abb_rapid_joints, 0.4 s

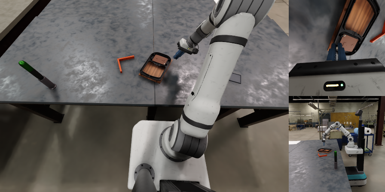R joints 15 37 97 33 58 -41, 610 -40 90, 2 47 -88, -10 88 47, 6. Torso joints 405. Base. Camera -11 153 658, 48 2 -88, 4 -100 0
MoveAbsJ [14.9,36.6,96.7,32.8,57.8,-41.0], vmax, fine, tool0;
g_MoveTo 5.9;
Set_torso [405.0];
Set_base [0.0,0.0,0.0];

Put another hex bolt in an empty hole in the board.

MoveAbsJ [3.0,32.6,101.3,24.0,42.7,-57.4], vmax, fine, tool0;
g_MoveTo 0.0;
Set_base [0.1,0.0,0.0];
